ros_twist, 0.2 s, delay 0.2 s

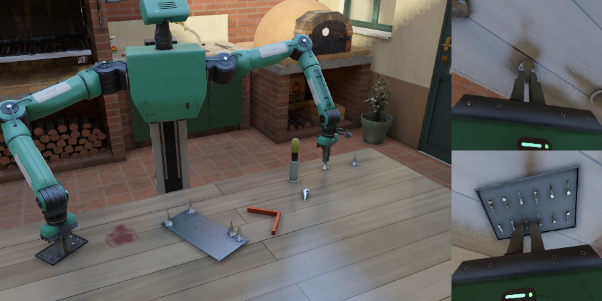R 578 -442 775, 0 0 -100, -68 73 0, 12. L 245 699 811, 0 0 -100, 54 -84 0, 8. Base. Camera 1768 -149 1637, -88 21 -42, 24 97 -2

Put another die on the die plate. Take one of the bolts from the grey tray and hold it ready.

right_twist: {linear: {x: 0.001, y: 0.002, z: 0.005}, angular: {x: 0.00, y: 0.01, z: 0.02}}
right_gripper: {position: 0.005}
left_twist: {linear: {x: 0.004, y: 0.005, z: 0.067}, angular: {x: 0.00, y: 0.01, z: 0.00}}
left_gripper: {position: 0.000}
cmd_vel: {linear: {x: 0.000, y: 0.000}, angular: {z: 0.00}}
